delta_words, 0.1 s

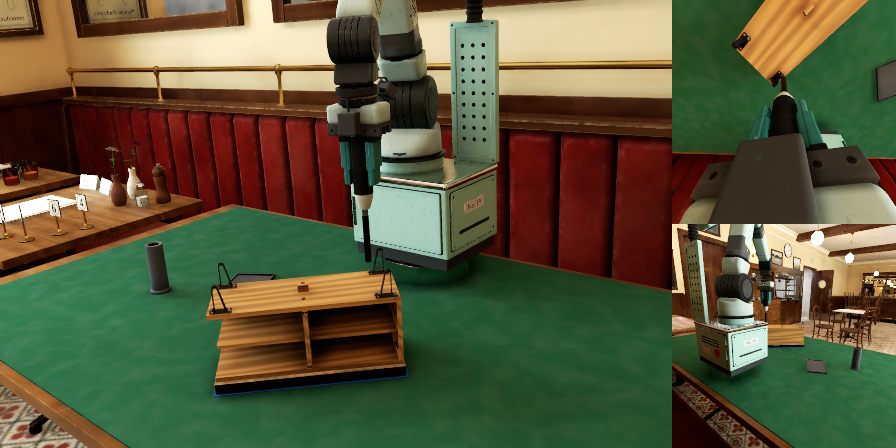R 25 263 1106, 0 100 0, -88 0 47, 33. Camera 573, -2 30 95, 100 8 0

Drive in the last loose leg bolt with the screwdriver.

R right 14 up 30 near 10 tipaway 0 close 33
